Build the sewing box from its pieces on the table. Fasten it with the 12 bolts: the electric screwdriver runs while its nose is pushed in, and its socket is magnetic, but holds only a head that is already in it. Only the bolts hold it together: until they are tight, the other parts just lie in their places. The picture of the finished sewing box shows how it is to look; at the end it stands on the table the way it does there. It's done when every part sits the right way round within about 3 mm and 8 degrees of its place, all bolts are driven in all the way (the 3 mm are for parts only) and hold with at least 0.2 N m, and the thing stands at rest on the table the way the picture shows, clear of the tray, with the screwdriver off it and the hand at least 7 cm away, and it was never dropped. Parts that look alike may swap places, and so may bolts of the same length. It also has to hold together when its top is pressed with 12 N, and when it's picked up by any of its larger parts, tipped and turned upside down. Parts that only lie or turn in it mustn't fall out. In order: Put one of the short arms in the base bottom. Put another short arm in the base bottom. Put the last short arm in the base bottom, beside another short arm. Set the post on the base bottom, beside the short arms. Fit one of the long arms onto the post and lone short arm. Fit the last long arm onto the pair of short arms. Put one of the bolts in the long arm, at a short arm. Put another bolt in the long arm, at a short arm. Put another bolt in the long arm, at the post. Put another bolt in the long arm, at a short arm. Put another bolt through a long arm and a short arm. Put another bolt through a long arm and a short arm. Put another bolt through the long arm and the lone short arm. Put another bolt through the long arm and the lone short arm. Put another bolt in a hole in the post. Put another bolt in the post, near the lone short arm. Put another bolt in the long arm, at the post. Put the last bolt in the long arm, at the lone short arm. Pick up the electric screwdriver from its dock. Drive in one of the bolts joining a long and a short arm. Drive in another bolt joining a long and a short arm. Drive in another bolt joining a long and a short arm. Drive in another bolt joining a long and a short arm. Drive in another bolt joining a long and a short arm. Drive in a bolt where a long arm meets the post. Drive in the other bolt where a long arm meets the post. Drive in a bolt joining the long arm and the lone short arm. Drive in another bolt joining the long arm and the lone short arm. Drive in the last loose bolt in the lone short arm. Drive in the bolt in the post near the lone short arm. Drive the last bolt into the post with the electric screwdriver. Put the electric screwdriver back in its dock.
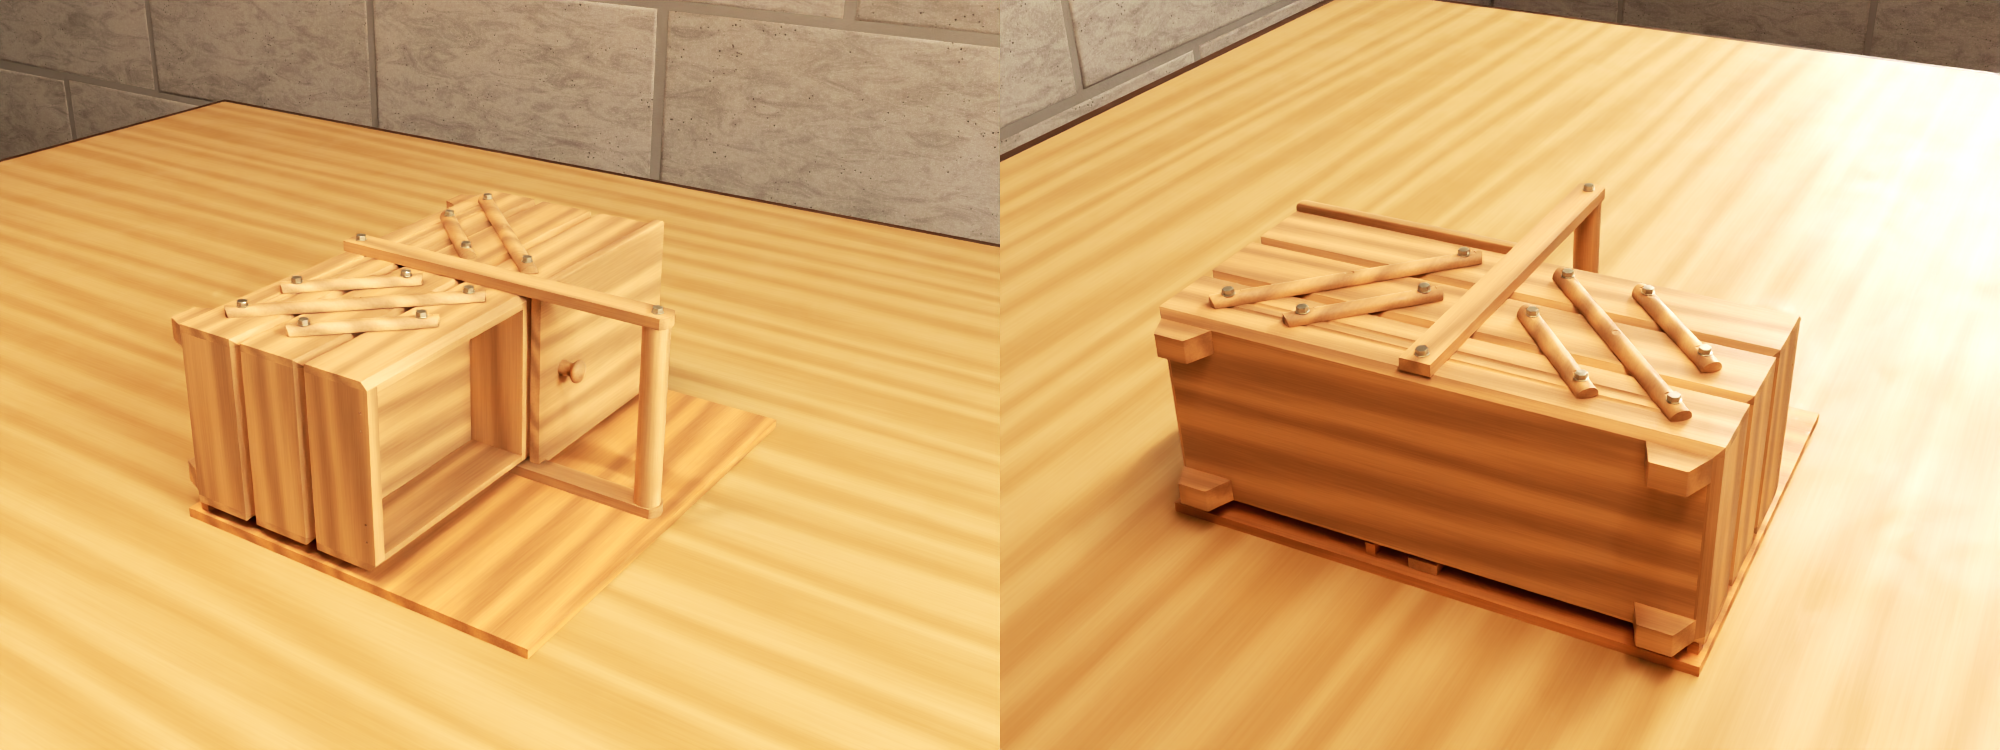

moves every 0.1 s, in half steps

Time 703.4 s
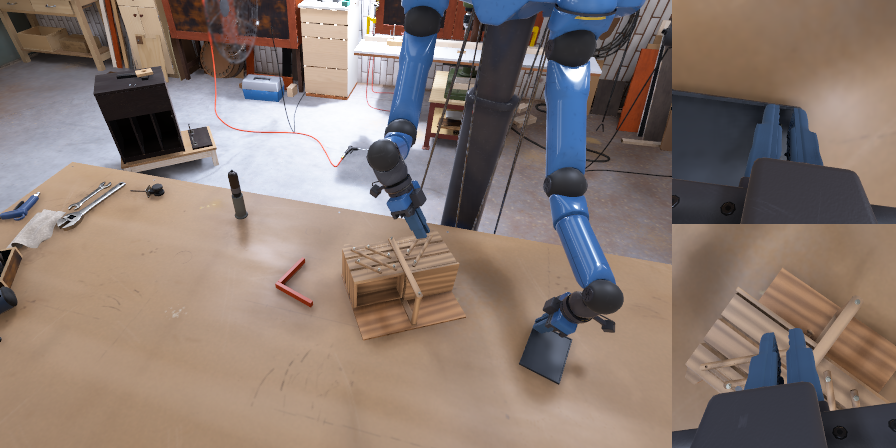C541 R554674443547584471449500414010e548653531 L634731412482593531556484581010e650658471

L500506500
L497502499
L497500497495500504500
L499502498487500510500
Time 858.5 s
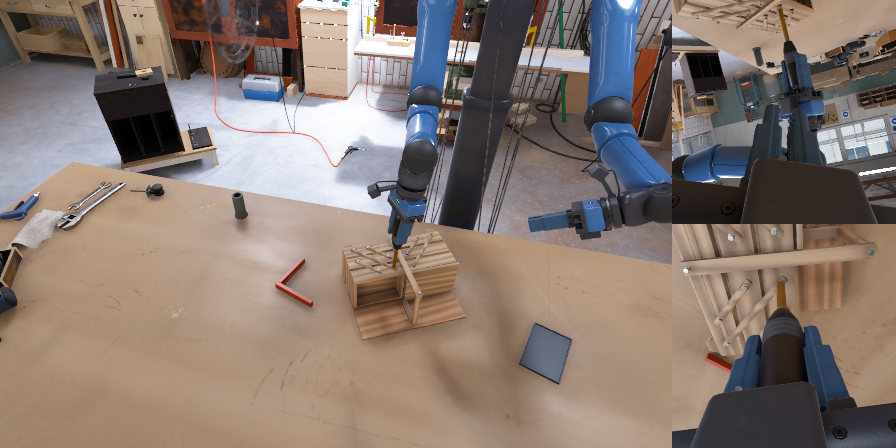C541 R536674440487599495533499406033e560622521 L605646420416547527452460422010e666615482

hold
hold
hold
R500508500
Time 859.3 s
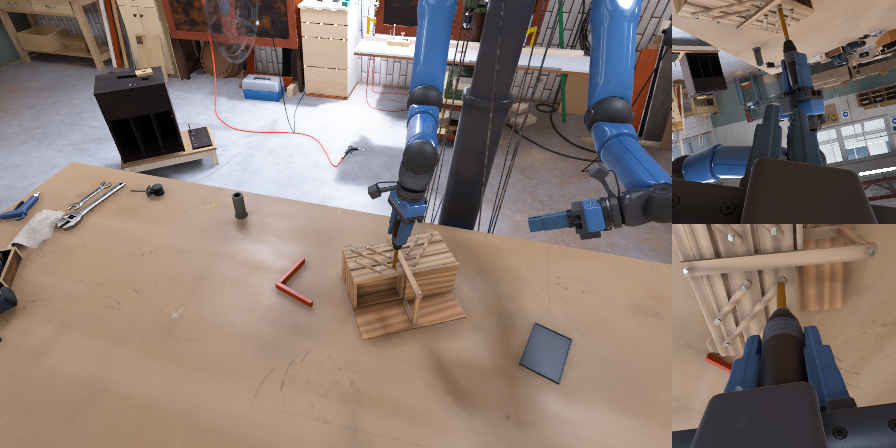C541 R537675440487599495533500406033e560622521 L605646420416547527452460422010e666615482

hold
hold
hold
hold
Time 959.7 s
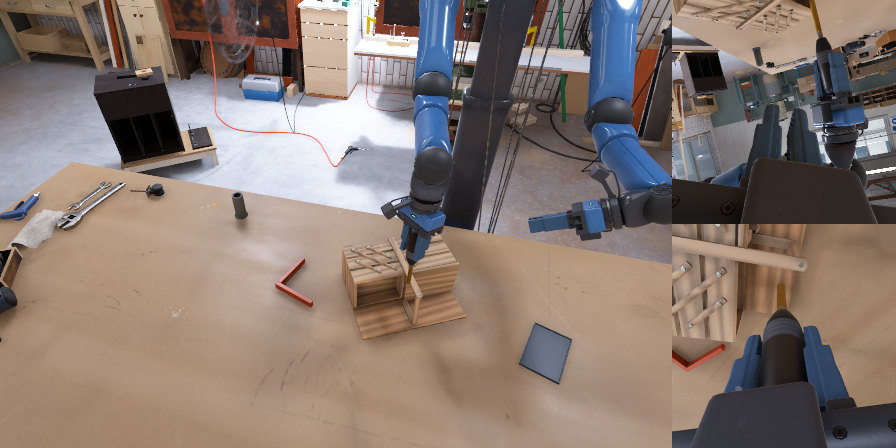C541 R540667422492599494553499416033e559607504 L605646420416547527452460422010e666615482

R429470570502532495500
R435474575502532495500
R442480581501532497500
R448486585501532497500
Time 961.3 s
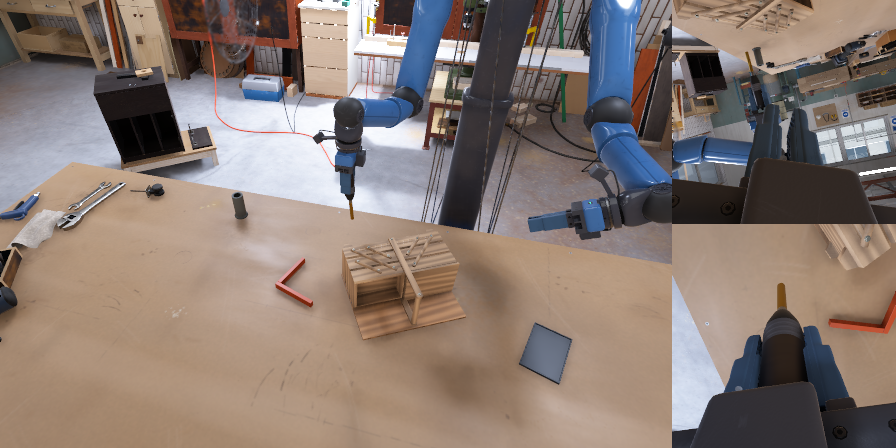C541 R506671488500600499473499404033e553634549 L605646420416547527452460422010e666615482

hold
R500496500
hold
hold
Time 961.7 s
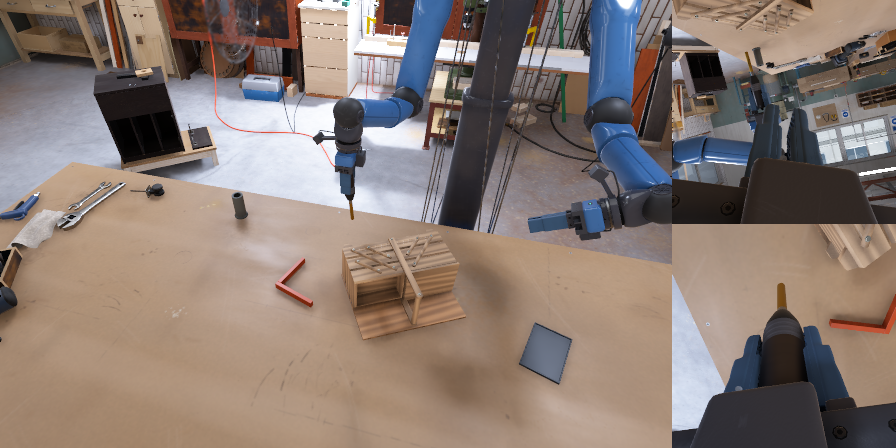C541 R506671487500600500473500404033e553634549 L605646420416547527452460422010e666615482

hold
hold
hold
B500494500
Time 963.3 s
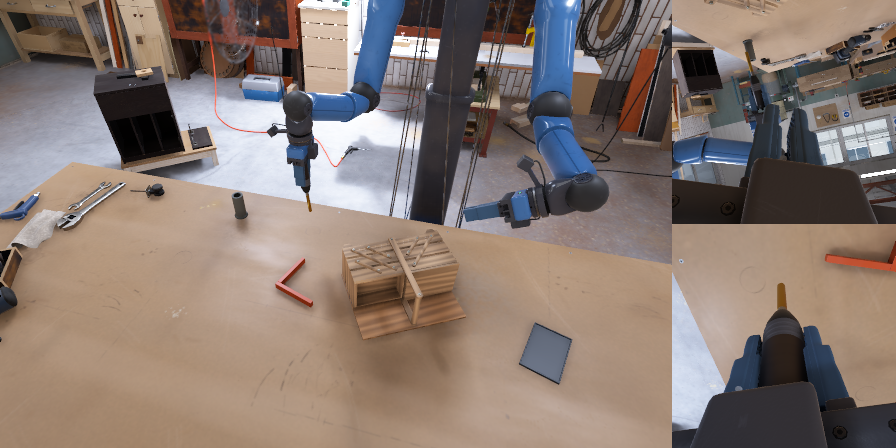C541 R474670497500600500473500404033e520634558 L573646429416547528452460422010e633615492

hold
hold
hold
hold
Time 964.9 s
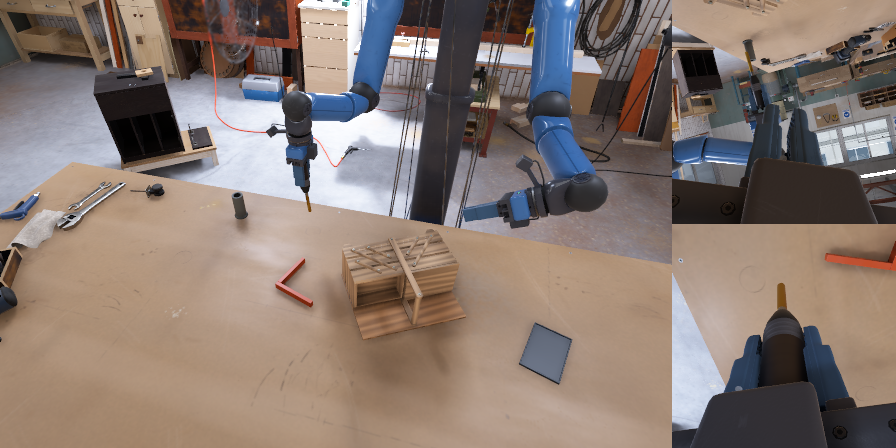C541 R474671497500600500473500404033e520634558 L572646429416547528452460422010e633615492

R497498503
R485498510
R470500521501500502500
R446504532
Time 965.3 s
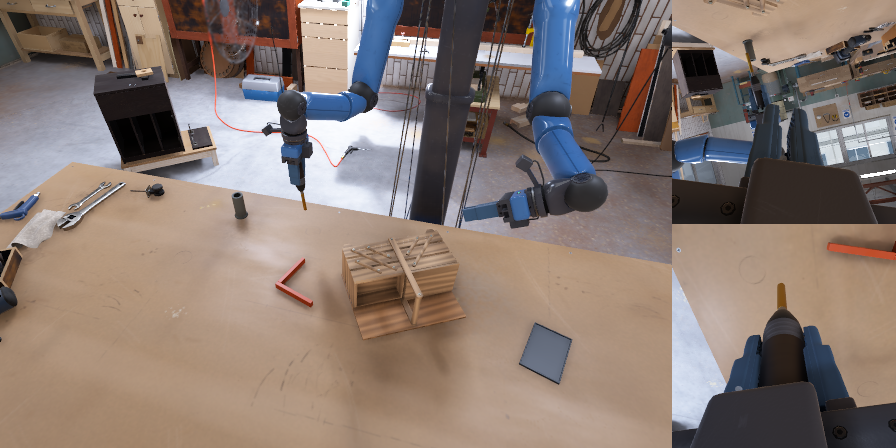C541 R469671500499600500473500404033e519634559 L572646429416547528452460422010e633615492

R427506542501500504500
R418506548500500506500
R417506551500500506500
R415506551502500506500
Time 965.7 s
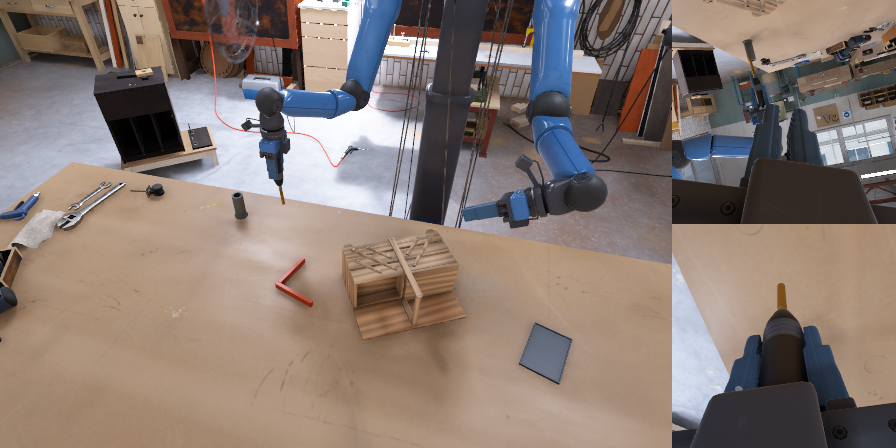C541 R450673511496600501473499404033e513633560 L572646429416547528452460422010e633615492

R415506551
R417506551502500506500
R415504551
R414504554500500506500
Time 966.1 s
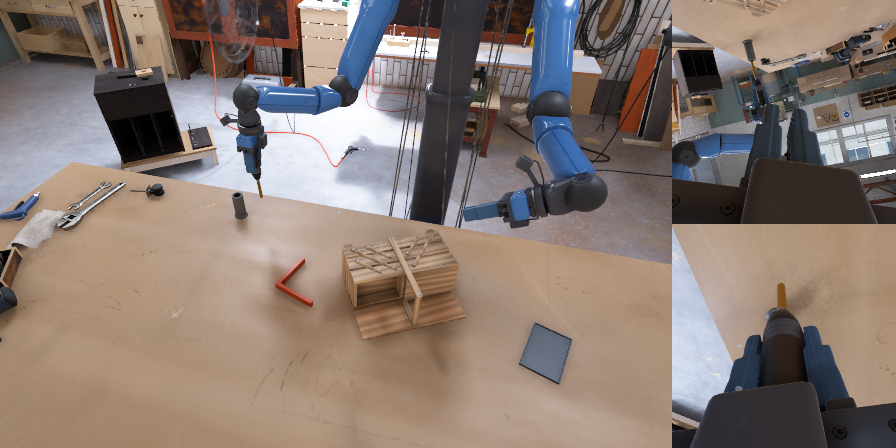C541 R431675522493600502473500404033e504630561 L572646429416547528452460422010e633615492

R417504555500500506500
R419504552502500506500
R425504545
R444504533501500504500
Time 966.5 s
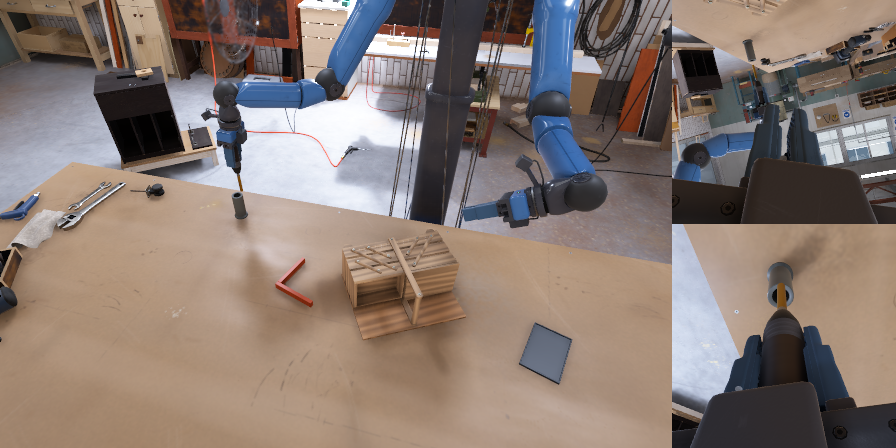C541 R414677533491600503473500404033e494625562 L572646429416547528452460422010e633615492

R465502520
R485498510
hold
hold
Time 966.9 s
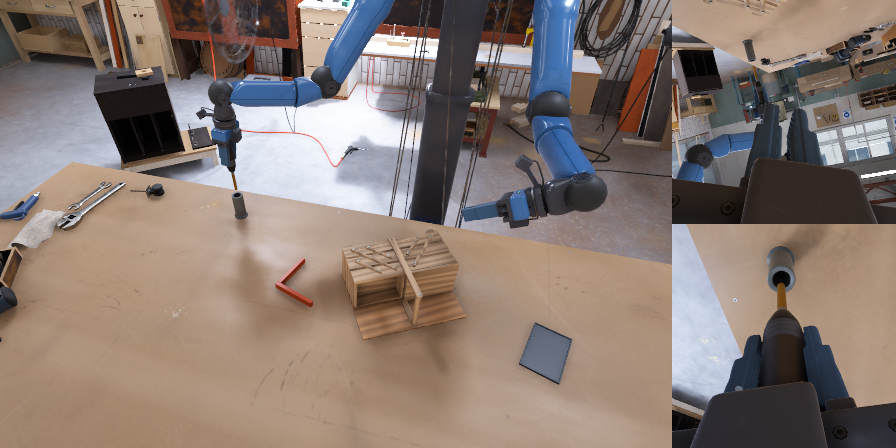C541 R411677534490599503473500404033e491624563 L572646429416547528452460422010e633615492

hold
hold
R500498500
hold
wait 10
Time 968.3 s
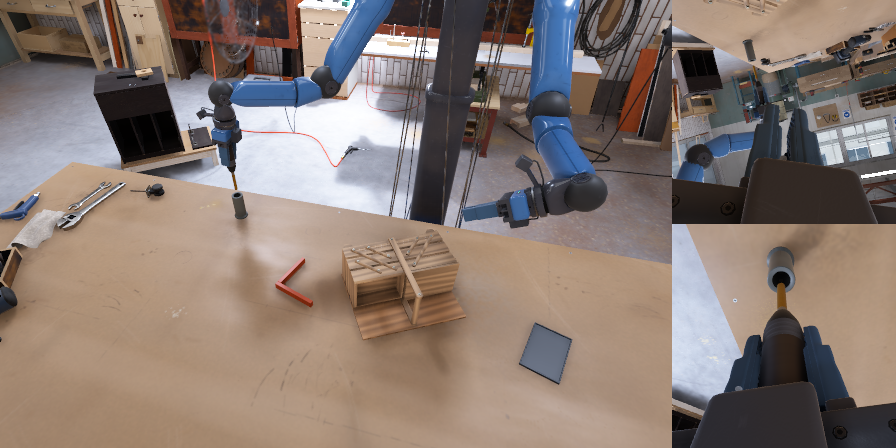C541 R411677534490599503473500404033e491624563 L572646429416547528452460422010e633615492

R500502500
R498514501
R499530503
R499544503
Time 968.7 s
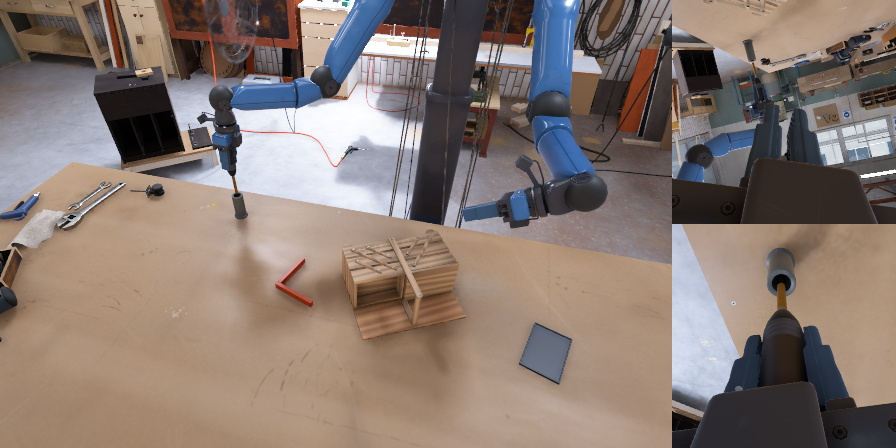C541 R410682535490599503473500404033e491623563 L572646429416547528452460422010e633615492

R500554500
R502558499
R502558499
R502556499
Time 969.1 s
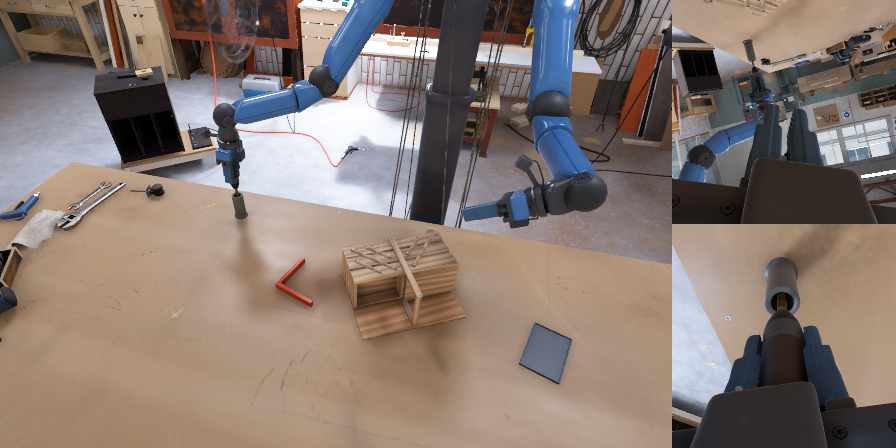C541 R410696534490599503473500404033e490623562 L572646429416547528452460422010e633615492

R502548499
R502534499
R501522502
R500514500
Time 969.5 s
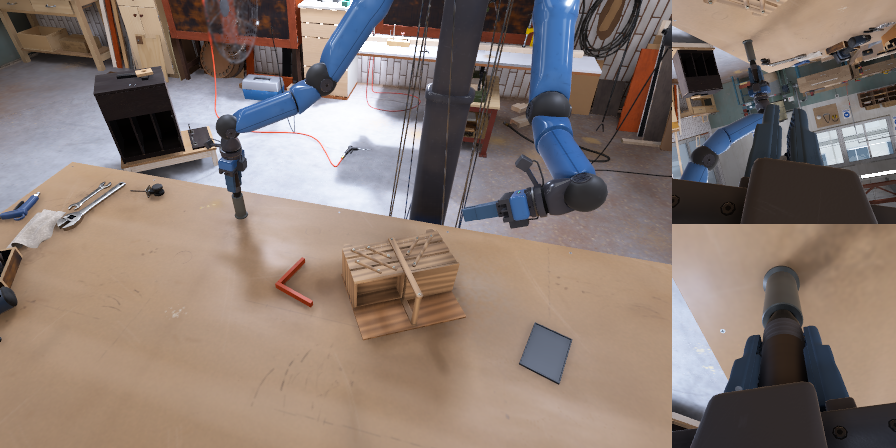C541 R411704534490599503473500404033e487621561 L572646429416547528452460422010e633615492

R500508500
hold
hold
hold
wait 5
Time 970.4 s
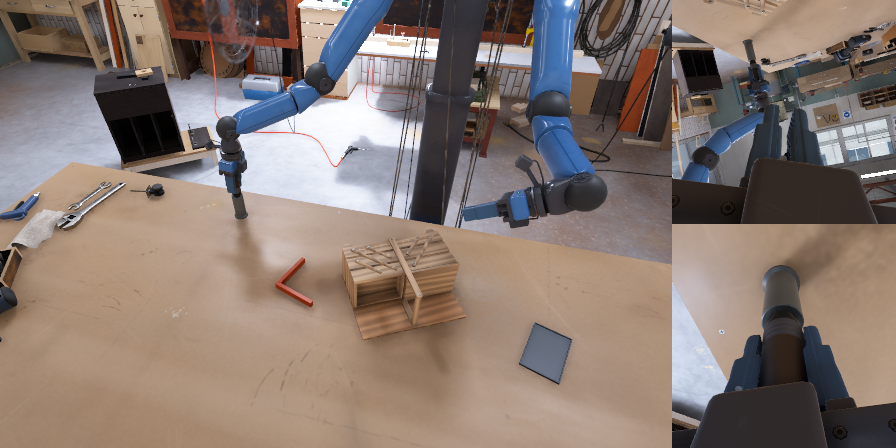C541 R410705535489599503473500404033e487620561 L572646429416547528452460422010e633615492

R502500499498500501523
hold
hold
hold
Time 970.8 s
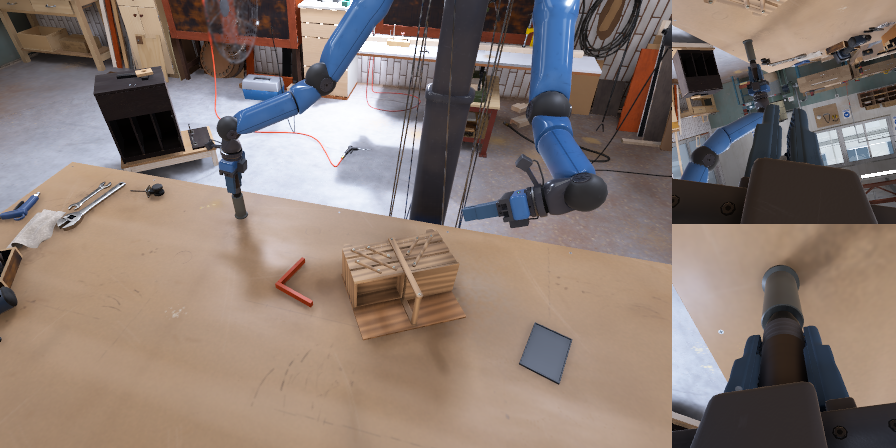C541 R410705534489599503473500404038e487621561 L572646429416547528452460422010e633615492

hold
hold
R500496500
R502484499
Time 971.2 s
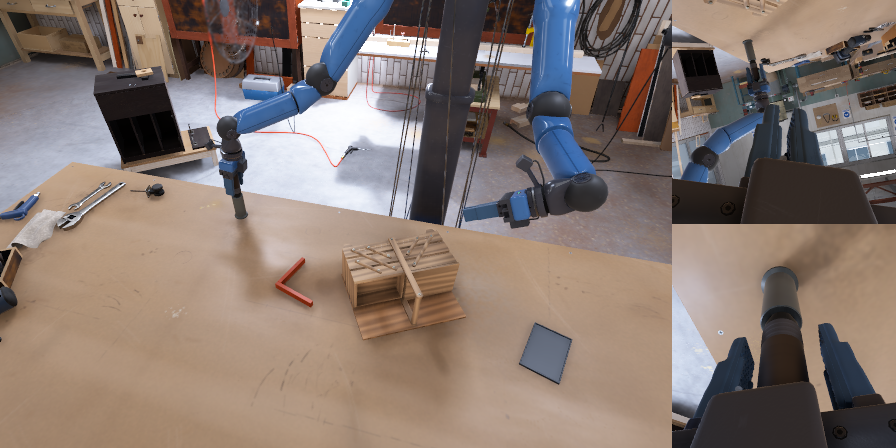C541 R411704534489599503473499404056e487621561 L572646429416547528452460422010e633615492

R504468500
R509448501
R511434500
R510430498
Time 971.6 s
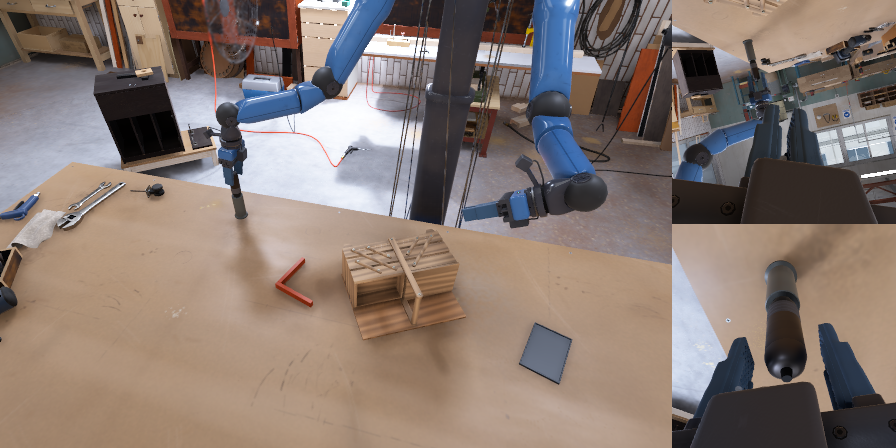C541 R412692534488599502473499404056e492624563 L572646429416547528452460422010e633615492

R507434497
R506450498
R502470499
R500486500
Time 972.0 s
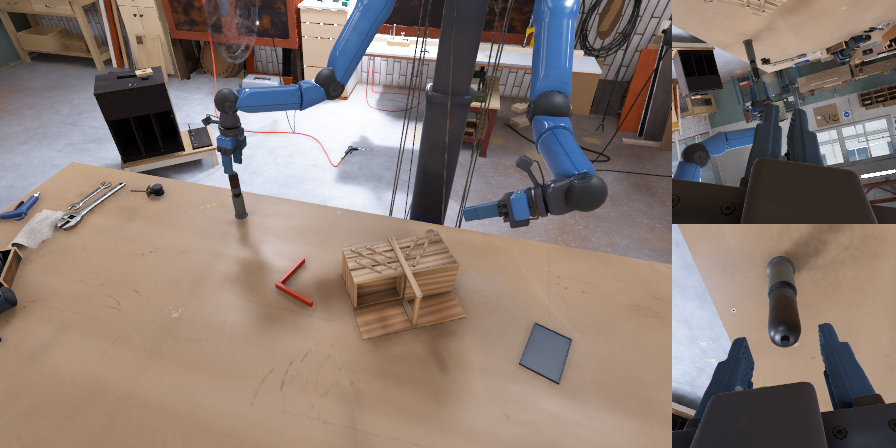C541 R413682534489599502473499404056e494625563 L572646429416547528452460422010e633615492

hold
hold
hold
hold
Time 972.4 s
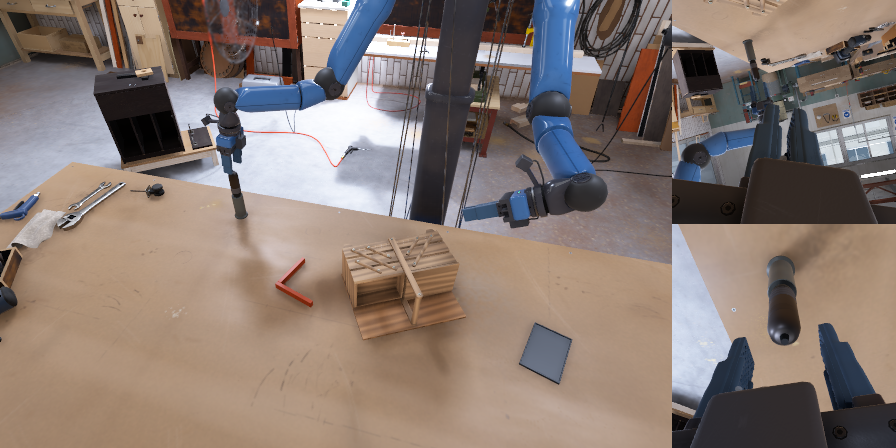C541 R413682534489599503473499404056e494625563 L572646429416547528452460422010e633615492

hold
hold
hold
hold
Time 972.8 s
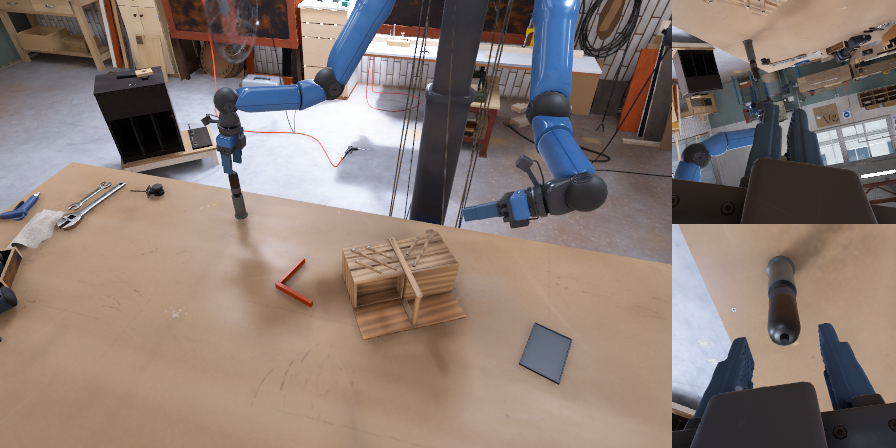C541 R413682534489599503473499404056e493625563 L572646429416547528452460422010e633615492

done
